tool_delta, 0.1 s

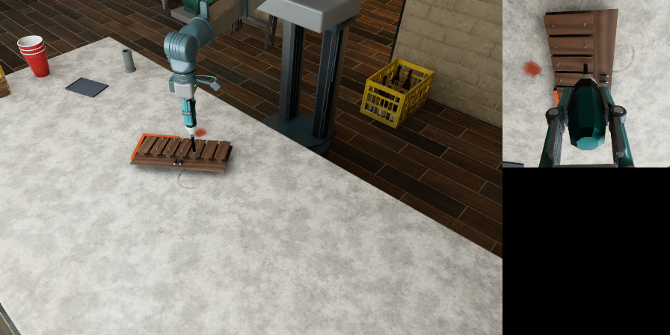R -190 754 1044, 0 100 -2, -13 -2 -99, 33. Base. Camera 936, 0 68 73, 100 0 0

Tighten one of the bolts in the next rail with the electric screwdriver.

R500500498500500500482
